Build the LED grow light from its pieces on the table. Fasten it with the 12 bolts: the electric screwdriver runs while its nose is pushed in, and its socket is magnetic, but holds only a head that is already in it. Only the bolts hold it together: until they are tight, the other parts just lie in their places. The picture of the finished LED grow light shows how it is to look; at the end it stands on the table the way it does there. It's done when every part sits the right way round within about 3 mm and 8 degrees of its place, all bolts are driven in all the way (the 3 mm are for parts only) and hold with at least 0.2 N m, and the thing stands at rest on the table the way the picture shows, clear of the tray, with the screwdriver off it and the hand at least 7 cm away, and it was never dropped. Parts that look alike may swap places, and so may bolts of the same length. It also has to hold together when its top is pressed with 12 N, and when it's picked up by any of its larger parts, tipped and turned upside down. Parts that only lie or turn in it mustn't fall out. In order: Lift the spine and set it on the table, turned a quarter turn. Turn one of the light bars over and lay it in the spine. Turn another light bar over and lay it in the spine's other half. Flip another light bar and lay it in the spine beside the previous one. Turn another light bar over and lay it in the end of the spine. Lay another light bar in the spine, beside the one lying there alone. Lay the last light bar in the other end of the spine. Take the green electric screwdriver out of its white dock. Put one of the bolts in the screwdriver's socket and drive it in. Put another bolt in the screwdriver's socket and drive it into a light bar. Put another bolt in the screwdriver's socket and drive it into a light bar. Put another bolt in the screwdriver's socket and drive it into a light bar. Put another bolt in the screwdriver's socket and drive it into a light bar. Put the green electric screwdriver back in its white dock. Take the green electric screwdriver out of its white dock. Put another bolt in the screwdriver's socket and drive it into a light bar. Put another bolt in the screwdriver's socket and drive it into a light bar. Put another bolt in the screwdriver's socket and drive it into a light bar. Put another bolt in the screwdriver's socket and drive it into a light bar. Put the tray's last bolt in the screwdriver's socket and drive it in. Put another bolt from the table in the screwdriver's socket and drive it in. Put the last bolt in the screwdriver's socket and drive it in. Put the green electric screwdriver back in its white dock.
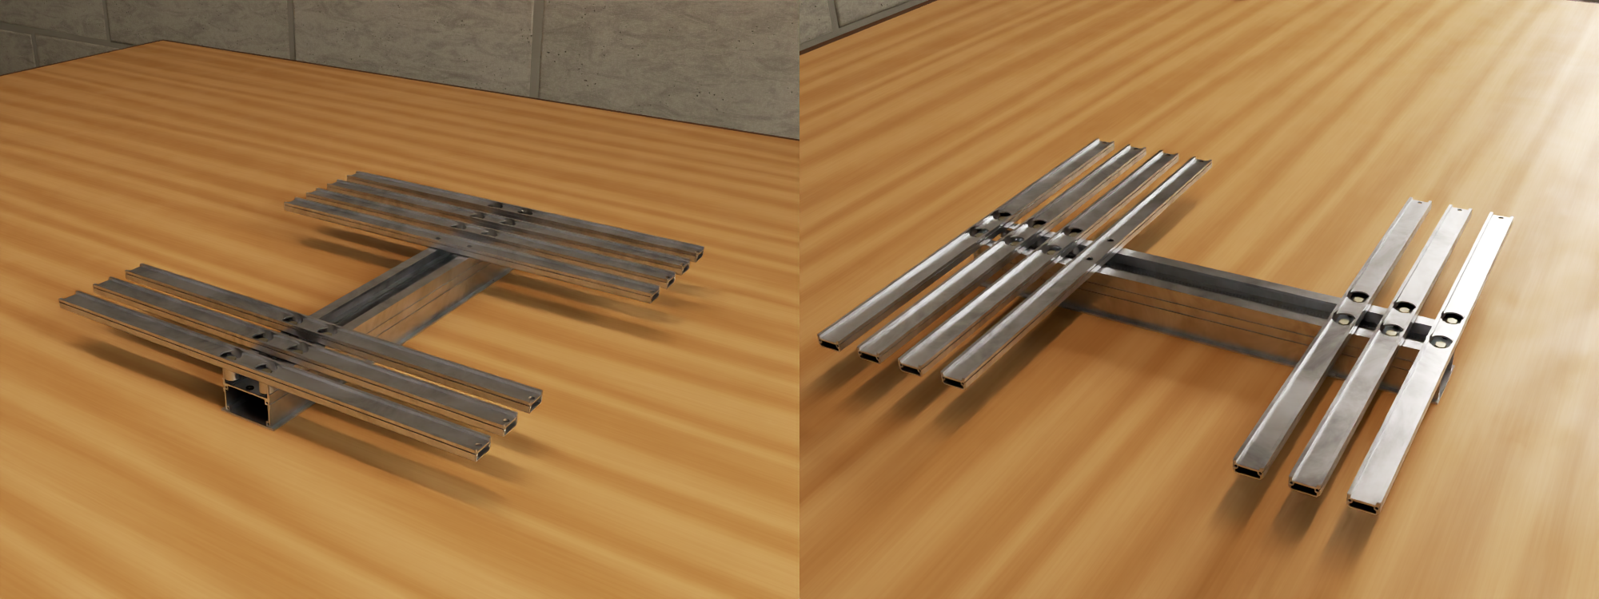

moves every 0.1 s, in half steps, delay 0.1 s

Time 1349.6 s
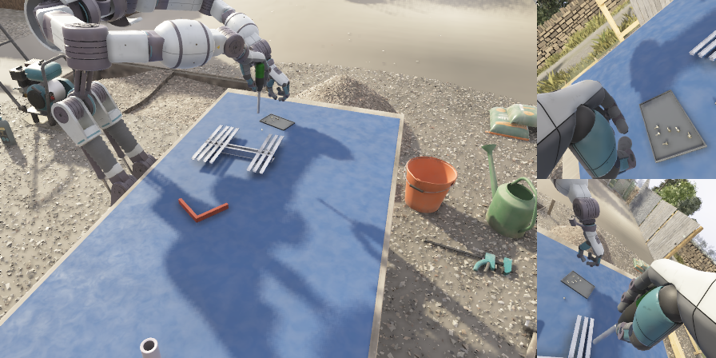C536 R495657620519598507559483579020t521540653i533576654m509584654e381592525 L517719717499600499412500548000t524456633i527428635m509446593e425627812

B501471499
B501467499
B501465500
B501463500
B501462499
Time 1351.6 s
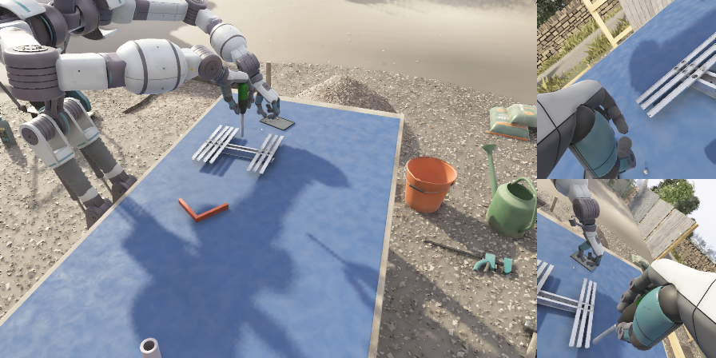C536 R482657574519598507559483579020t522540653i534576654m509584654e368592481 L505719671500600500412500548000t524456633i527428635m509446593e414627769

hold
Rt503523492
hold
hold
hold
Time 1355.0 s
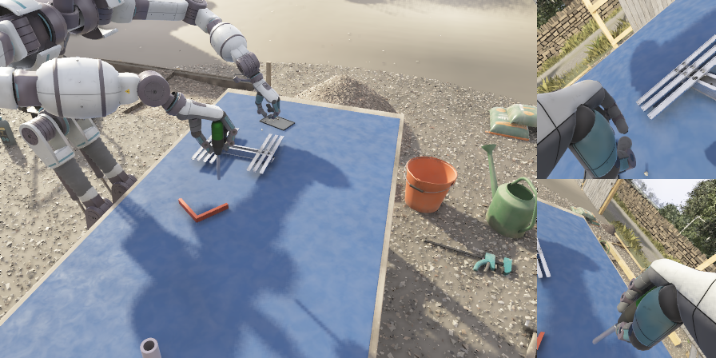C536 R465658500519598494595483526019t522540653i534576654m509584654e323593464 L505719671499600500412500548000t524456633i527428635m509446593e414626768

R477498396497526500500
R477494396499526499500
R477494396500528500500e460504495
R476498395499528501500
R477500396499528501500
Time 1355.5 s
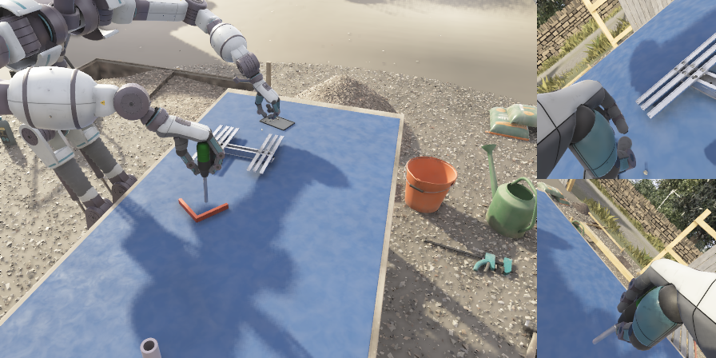C536 R460657475517598490598483505019t522540653i534576654m509584654e313594462 L505718671500600500412500548000t524456633i527428635m509446593e414627769

R476502397500528500500
R479496397499526499500e477502498
R480494396497526500500
R479496397497528500500
R477496396499528501500
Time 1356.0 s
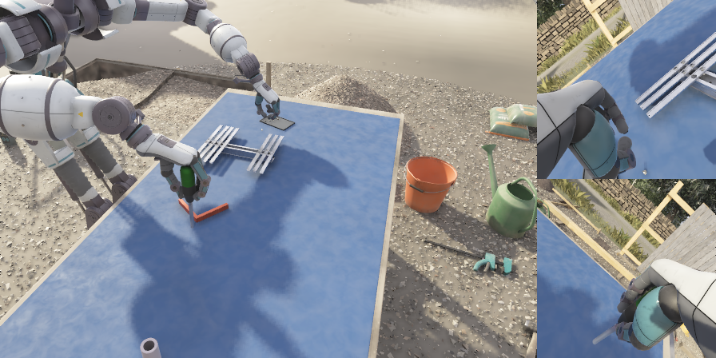C536 R455657449514598487597483482019t522540653i534576654m509584654e308595462 L505719671500600500412500548000t524456633i527428635m509446593e414627769

R477498396500528500500t502522492e493498499
R477498396499528499500 Le500500500
R477498396497528500500
R480490396497526500500t503523492i497487496
R477504396499526501500
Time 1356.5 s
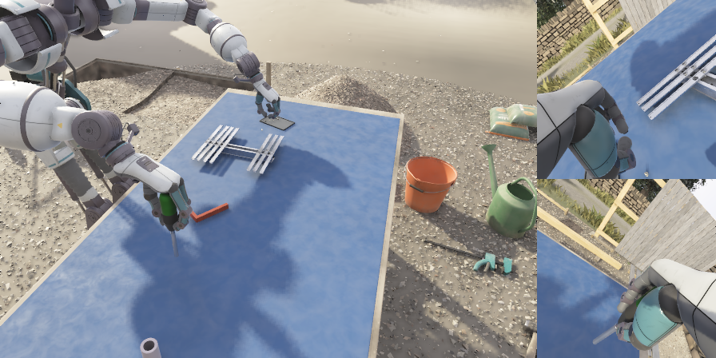C536 R448657419510598484589484457019t522540653i534576655m509584654e307594462 L505719671499600500412500548000t524456633i527428635m509446593e414627769

R480500396497528500500
R479498397497528500500t503522493
R478506402497526500500
R481518407497524500500t503521493i498488496m500492497
R484532418497522500500
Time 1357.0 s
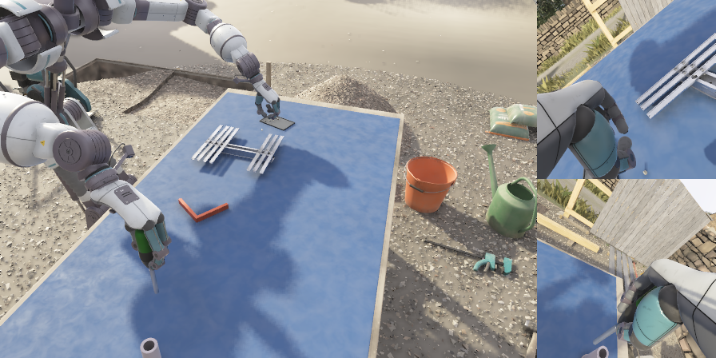C536 R443659396506598482578484440019t522540653i534575655m509584654e312596462 L505719671500600500412500548000t524456633i527428635m509446593e414627769

R487544430497518500500e533506503
R489550445499514499500t502520493
R495544462499510499500
R495536479499506501500
R500518489
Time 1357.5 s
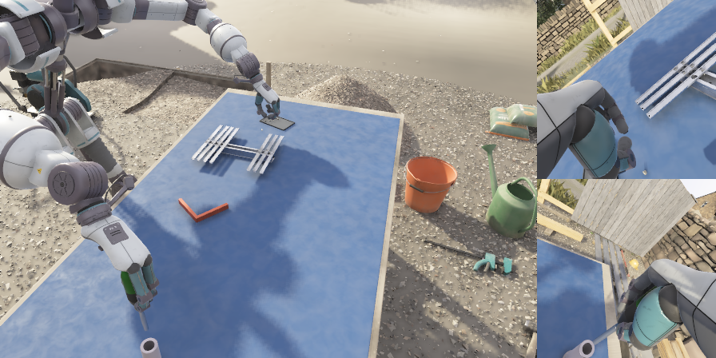C536 R440670383504598481571484431019t521540653i534575655m509584654e319599462 L505719671499600500412500548000t524456633i527428635m509446593e414627768

R500504497
R499500501499502499500
hold
hold
hold
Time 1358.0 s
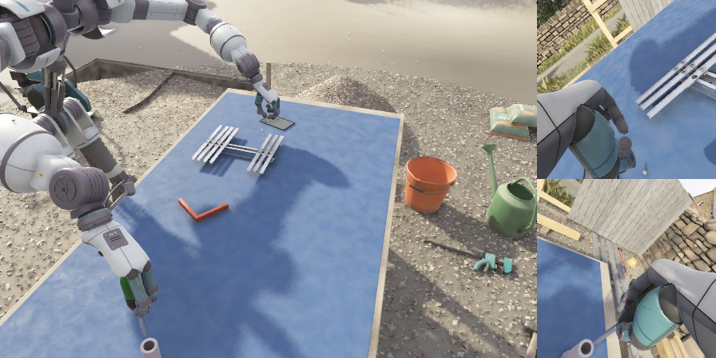C536 R440671383504598481570483430019t522540653i534575655m509584654e319599462 L505719671500600500412500548000t524456633i527428635m509446593e414626768

hold
hold
hold
Rt503520493
R500498500
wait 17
R500500500
R499504501
R500512503
R500520503
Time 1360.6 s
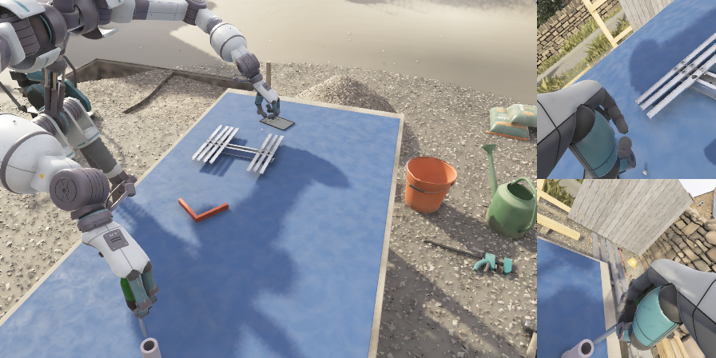C536 R440673383504598481570483430019t522540653i534575655m509584654e319600463 L505719671500600500412500548000t524456633i527428635m509446593e414626768

R500530503
R499538501
R499546501e510510501
R499552501499500501500
R499552501
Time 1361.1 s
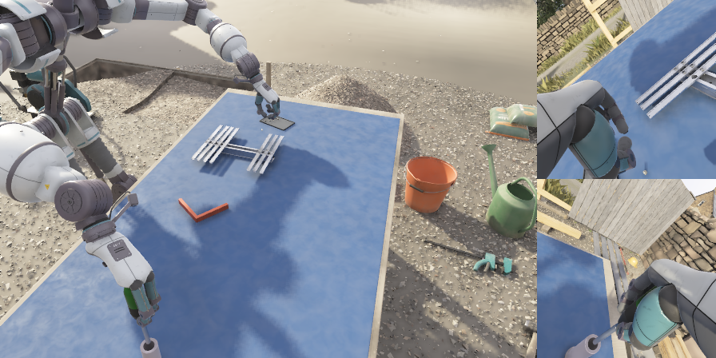C536 R440683383504598480570483430019t522540653i534575655m509584654e321603463 L505719671500600500412500548000t524456633i527428635m509446593e414626768

R499554501
R500552503
R501550501
R500546500e516512501
R497544500
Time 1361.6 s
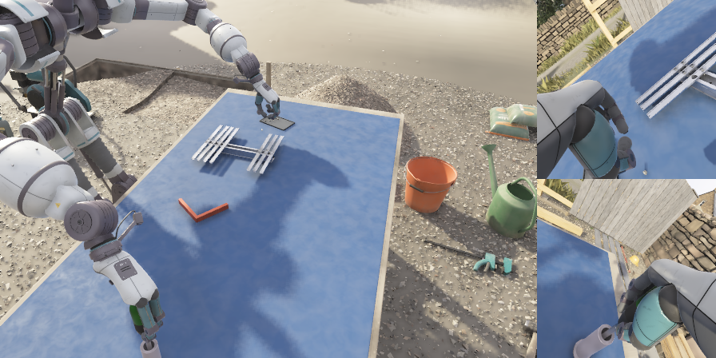C536 R440697383504598480570483430019t522540653i534575655m509584654e325607464 L505719671500600500412500548000t524456633i527428635m509446593e414627768

R500536500
R503526500
R500524500
R499520501
R499508501
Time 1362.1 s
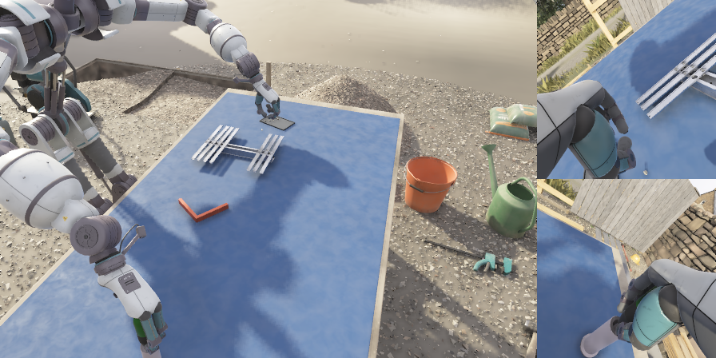C536 R440704383504598480570483430019t522540653i534575655m509584654e328611464 L505719671500600500412500548000t524456633i527428635m509446593e414627769

R499504501
hold
hold
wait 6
R500500500
hold
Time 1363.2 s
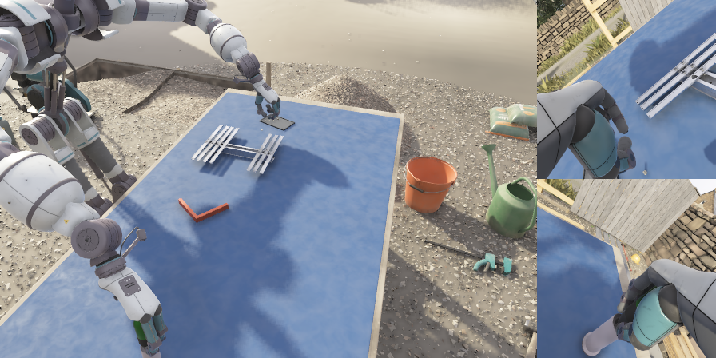C536 R440706383504598480570483430019t522540653i534575655m509584654e328611464 L505719671500600500412500548000t524456633i527428635m509446593e414627769

R500502500
R500502500
R499504501
R500498500
hold
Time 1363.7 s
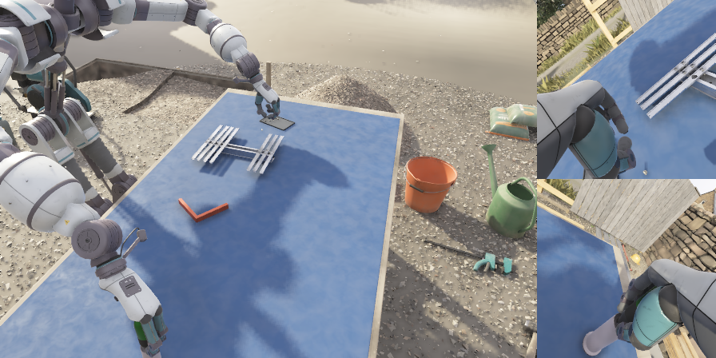C536 R440706383504598480570483430019t522540653i534575655m509584654e328611464 L505719671500600500412500548000t524456633i527428635m509446593e414627769

hold
Rt503521493
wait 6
R500500500t502514496i498493497m500495498
Rt500503499i500498499m500499499
Rt500499500i500501500m500501500
hold
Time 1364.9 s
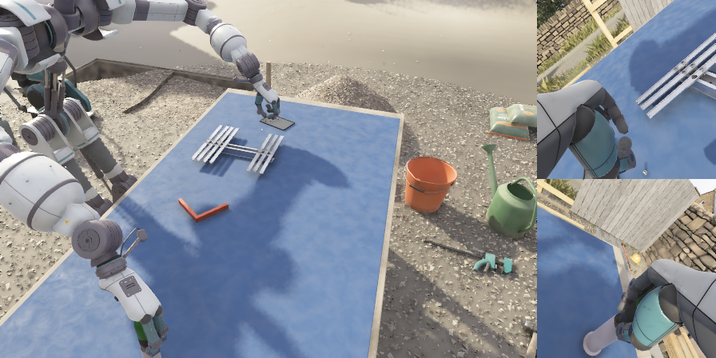C536 R440706383504598480570483430022t522538653i535576655m509585654e328611464 L505719671500600500412500548000t524456633i527428635m509446593e414627769

Rt500499500i500501500m500501500
hold
Rt500499500i500502500m500502500
Rt500500499m500502500
Rt500500499i499503500
